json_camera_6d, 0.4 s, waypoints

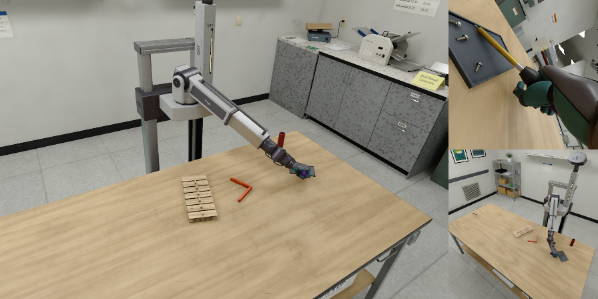R 450 176 1692, 28 93 24, 95 -30 5, 0, tips 35 65 102, 19 31 74, 5 29 74, -8 26 68, -20 28 67. Base. Camera 1815, 6 -83 -55
{"arm": {"position": [0.450, 0.176, 1.692], "rotation": [-0.115, -0.211, 0.971, 0.952, -0.301, 0.048], "gripper": 0.000, "thumb": [0.035, 0.065, 0.102], "index": [0.019, 0.031, 0.074], "middle": [0.005, 0.029, 0.074], "ring": [-0.008, 0.026, 0.068], "little": [-0.020, 0.028, 0.067]}, "base": [0.000, 0.000, 0.000]}

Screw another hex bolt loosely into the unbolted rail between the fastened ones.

{"arm": {"position": [0.451, 0.169, 1.684], "rotation": [-0.114, -0.207, 0.972, 0.953, -0.298, 0.049], "gripper": 0.000, "thumb": [0.034, 0.066, 0.102], "index": [0.021, 0.030, 0.069], "middle": [0.005, 0.029, 0.074], "ring": [-0.009, 0.026, 0.064], "little": [-0.018, 0.029, 0.053]}, "base": [0.000, 0.000, 0.000]}
